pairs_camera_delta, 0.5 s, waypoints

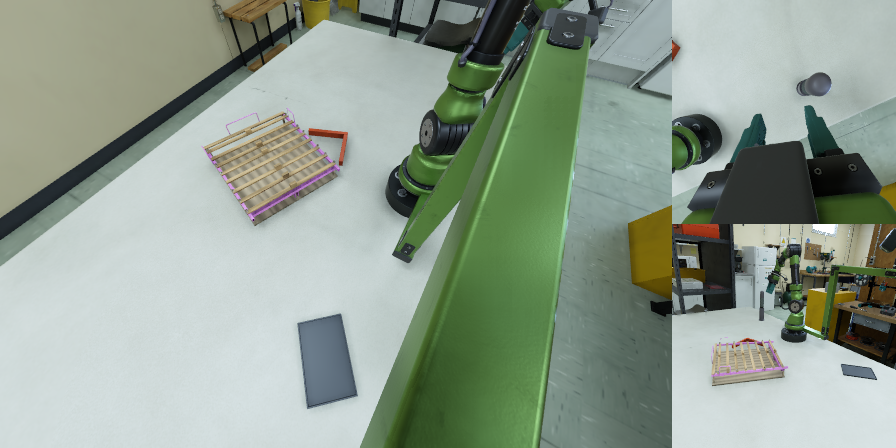R 433 -449 568, -26 23 94, 73 -59 35, 55. Camera 528, 0 -47 -88

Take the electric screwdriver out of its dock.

position x=+45 y=-6 z=+43 rotation rx=-0.7 ry=+1.2 rz=-0.6
